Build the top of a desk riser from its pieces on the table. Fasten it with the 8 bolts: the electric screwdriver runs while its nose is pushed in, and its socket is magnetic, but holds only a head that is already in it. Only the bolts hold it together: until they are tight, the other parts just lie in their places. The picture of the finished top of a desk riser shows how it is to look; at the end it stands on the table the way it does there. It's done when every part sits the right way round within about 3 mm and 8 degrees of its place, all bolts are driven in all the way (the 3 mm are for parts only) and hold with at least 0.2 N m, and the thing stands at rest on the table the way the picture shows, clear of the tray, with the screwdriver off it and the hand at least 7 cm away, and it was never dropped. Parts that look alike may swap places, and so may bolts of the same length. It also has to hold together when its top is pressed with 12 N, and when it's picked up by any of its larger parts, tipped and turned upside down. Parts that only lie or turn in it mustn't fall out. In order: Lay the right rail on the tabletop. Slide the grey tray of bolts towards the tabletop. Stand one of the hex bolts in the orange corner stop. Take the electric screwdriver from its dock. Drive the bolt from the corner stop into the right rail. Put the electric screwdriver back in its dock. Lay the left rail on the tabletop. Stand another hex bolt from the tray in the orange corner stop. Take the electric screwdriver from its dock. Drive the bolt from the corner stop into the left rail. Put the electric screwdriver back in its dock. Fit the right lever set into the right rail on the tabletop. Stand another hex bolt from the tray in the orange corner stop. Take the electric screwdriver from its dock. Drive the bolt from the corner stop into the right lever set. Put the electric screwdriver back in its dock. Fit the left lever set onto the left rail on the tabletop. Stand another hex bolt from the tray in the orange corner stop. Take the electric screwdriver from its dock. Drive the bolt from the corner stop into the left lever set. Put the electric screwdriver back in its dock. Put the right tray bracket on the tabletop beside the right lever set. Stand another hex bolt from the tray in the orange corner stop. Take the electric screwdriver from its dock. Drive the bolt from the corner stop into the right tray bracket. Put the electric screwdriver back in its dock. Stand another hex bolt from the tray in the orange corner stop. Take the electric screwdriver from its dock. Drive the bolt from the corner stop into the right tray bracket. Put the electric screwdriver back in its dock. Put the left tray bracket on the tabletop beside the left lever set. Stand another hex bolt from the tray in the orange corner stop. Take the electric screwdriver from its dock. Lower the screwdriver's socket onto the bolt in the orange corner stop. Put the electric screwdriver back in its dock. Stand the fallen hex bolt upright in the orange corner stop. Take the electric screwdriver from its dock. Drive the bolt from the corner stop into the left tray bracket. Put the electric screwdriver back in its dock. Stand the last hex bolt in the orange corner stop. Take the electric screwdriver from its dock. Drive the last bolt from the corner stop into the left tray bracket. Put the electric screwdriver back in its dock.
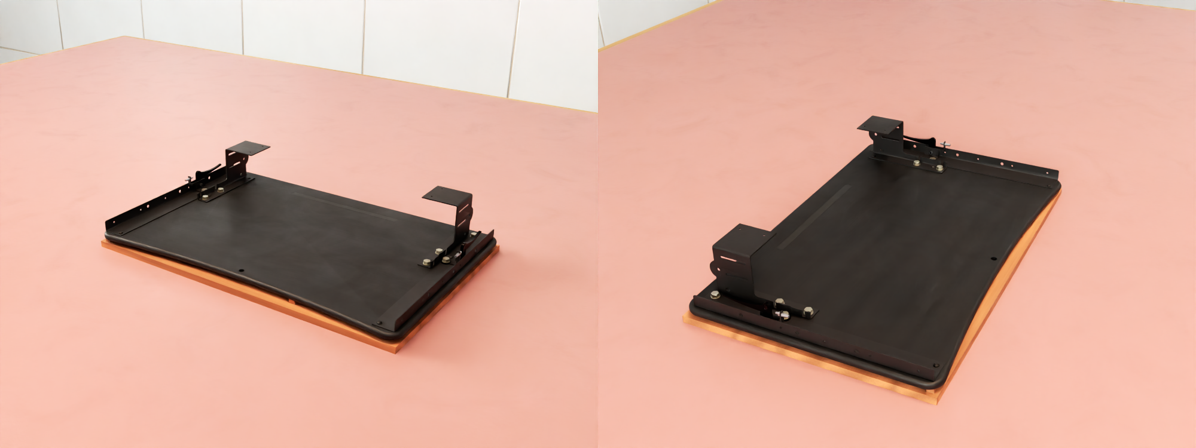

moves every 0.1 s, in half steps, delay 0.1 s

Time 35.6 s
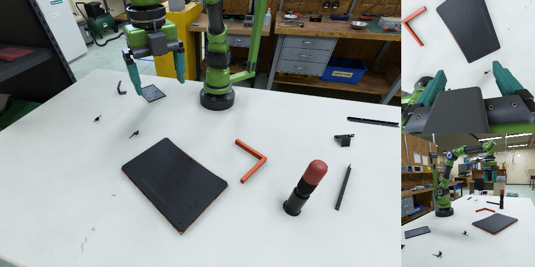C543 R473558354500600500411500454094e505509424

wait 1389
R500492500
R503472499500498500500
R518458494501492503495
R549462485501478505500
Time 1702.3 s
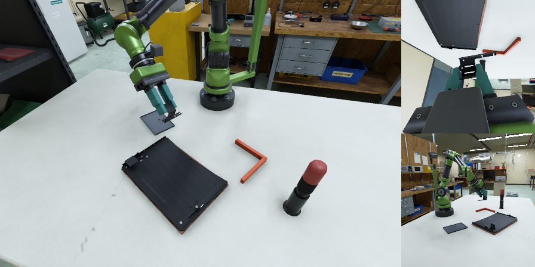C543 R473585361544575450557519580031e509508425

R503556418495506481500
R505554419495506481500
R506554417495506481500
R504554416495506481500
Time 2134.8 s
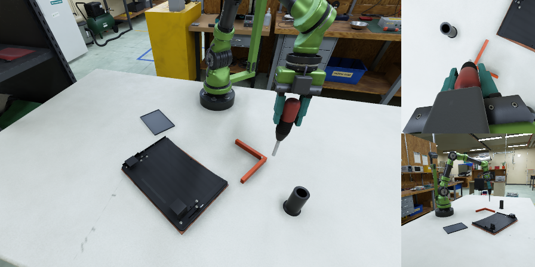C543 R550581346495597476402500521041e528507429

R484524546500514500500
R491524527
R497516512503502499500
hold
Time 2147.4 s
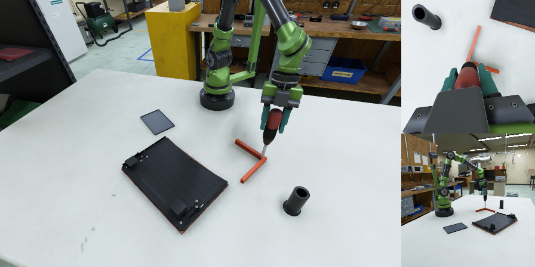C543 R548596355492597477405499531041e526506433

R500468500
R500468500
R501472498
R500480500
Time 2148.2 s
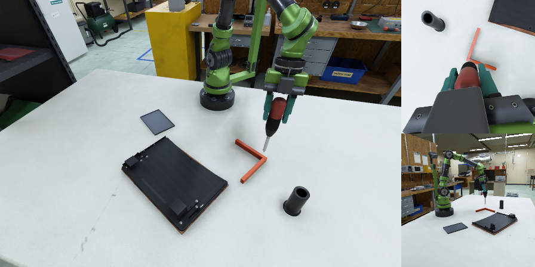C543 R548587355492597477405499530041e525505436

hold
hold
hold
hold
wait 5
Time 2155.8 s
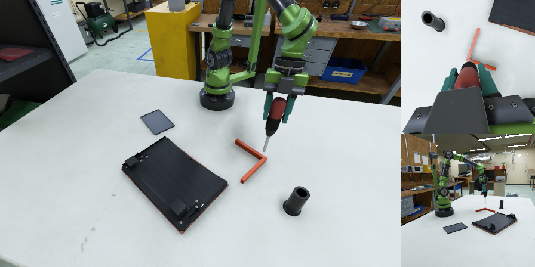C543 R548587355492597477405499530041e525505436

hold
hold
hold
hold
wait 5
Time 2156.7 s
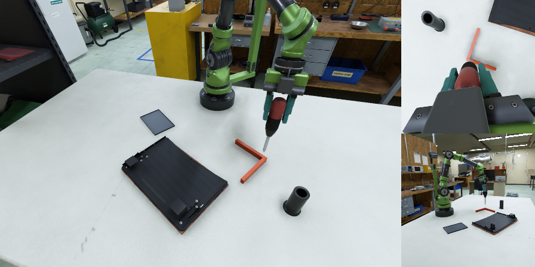C543 R548587355492597477405499530041e525505436

hold
hold
hold
hold
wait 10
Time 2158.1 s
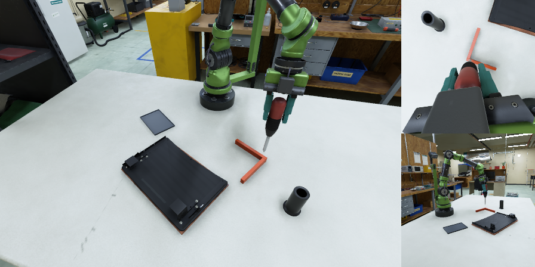C543 R548587355492597477405499530041e525505436

hold
hold
hold
hold
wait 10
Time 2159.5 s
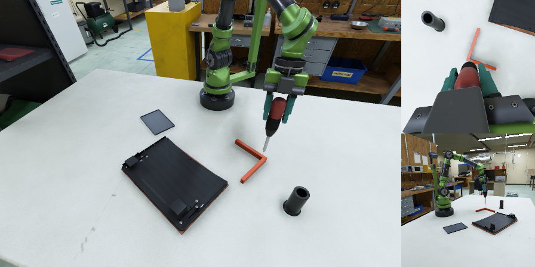C543 R548587355492597477405499530041e525505436

hold
hold
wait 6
R491490495501504498500
R476478485501510498500
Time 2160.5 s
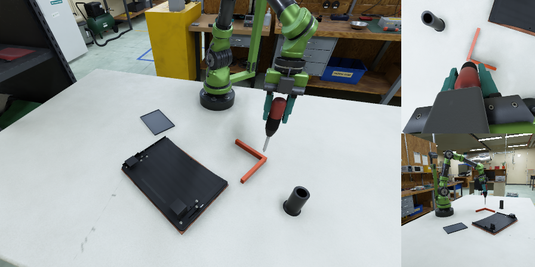C543 R548587355492597477405499530041e525505436

R454472472500520500500
R433472457498530499500
R421478449498538499500
R417482447500540500500
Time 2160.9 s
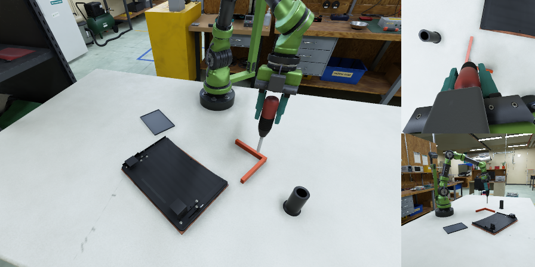C543 R538582349490597478410500544041e524506434

R416486446501540498500
R414490445498540499500
R412494444498540499500
R412496444500540500500
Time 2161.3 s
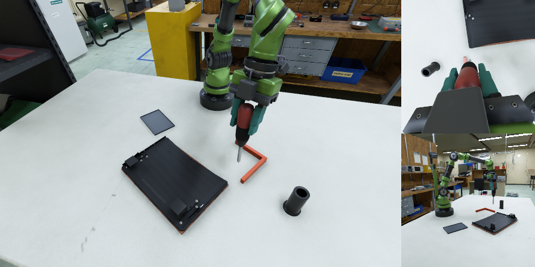C543 R520580337485597483428501569041e525509423

R417498445500540500500
R420502447497540501500
R420504447497540501500
R422508448497538501500
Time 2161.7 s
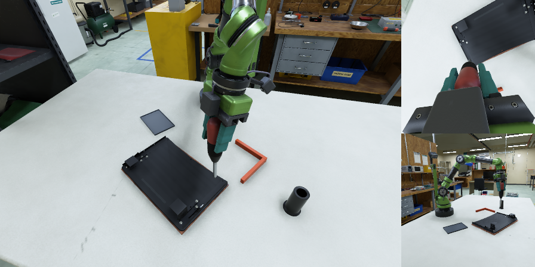C543 R501580325481597488453501588041e524517408

R434518455499532502500
R451528468499524502500
R472534481498514499500
R489532491
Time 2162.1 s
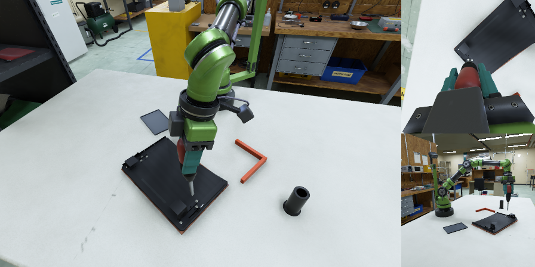C543 R487584315478597493476501597041e519528394

R499520497
hold
hold
hold
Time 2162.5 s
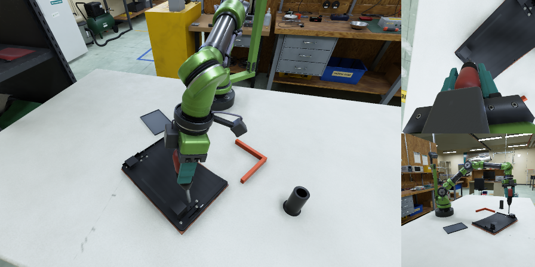C543 R485589314478597493478502598041e518530393

hold
hold
hold
hold
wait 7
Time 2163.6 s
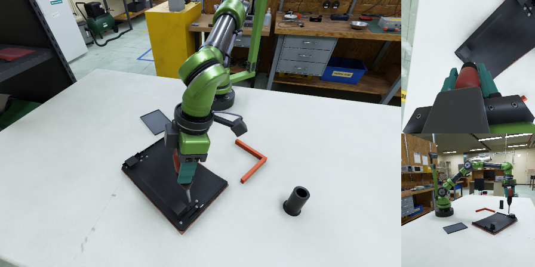C543 R485589314478597493478502598041e518529393

hold
hold
hold
hold
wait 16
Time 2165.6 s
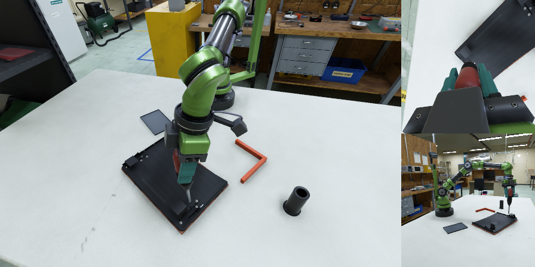C543 R485589314478597493478502598041e518529393

hold
hold
hold
hold
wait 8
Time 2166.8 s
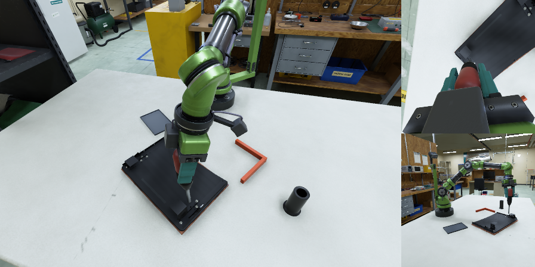C543 R485589314478597493478502598041e518529393

hold
hold
hold
hold
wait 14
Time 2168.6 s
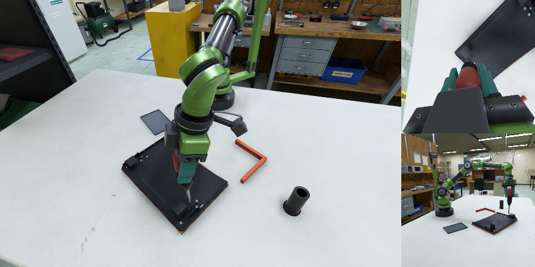C543 R485589314478597493478502598041e518529393

hold
hold
hold
hold
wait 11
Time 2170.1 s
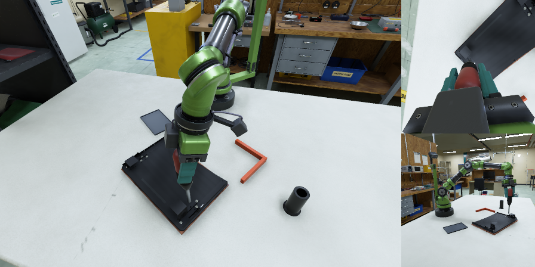C543 R485589314478597493478502598041e518529393

hold
hold
hold
hold
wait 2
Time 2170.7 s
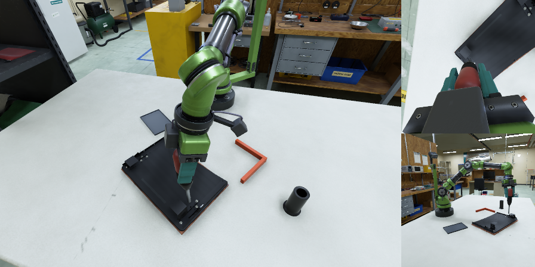C543 R485589314478597493478502598041e518529393

hold
hold
hold
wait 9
R500500500
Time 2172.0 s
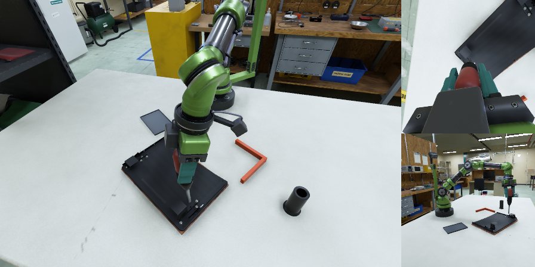C543 R485589314478597493478502598041e518529393

R503510499
R503522499
R503524499501500503500
R503520499
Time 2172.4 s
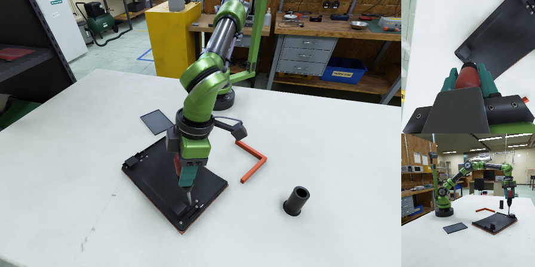C543 R486593314478597493478502598041e519530393

R503512499
hold
hold
hold
hold
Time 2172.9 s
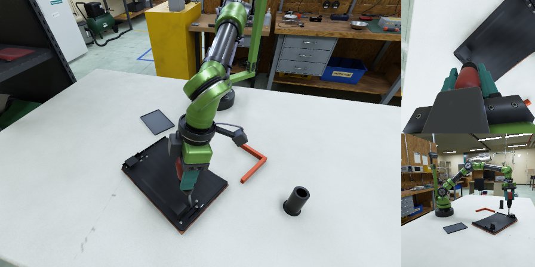C543 R486595314477597493478502598041e519530392

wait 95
R499498502
R499498502499500497500
hold
hold
hold
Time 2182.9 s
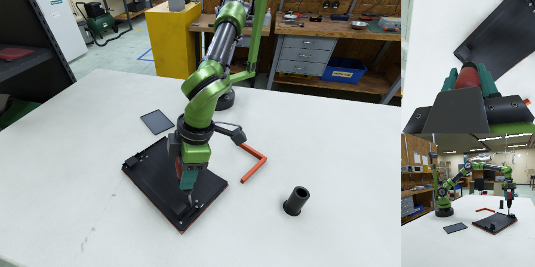C543 R486595314479597493478502598041e519530392

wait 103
R500500500
R500502500
R502504501
R502506501
R500504500
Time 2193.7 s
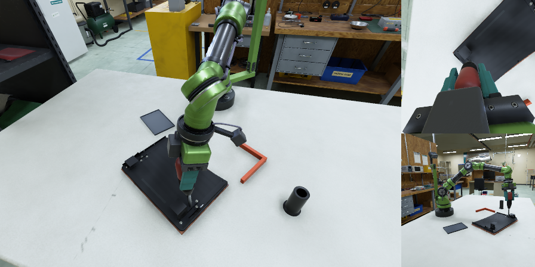C543 R486596314479597493478502598041e519530392

R500504500
R500502500
hold
hold
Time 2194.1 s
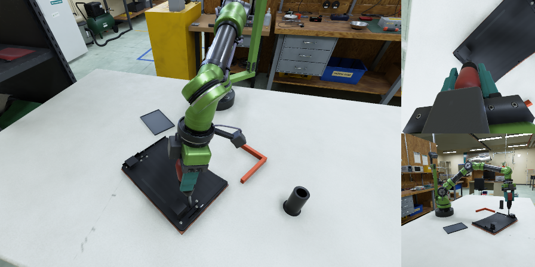C543 R486597314478597493478502598041e519530392

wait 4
R503500499
hold
R501500503
hold
R497500501
